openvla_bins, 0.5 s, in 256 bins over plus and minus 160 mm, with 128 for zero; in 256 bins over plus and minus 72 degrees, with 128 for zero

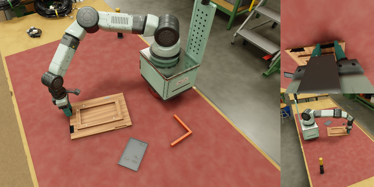R -386 91 1117, 8 67 74, -27 -70 66, 45. Camera 1690, -1 -65 -76

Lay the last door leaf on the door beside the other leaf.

127 126 130 128 128 128 96
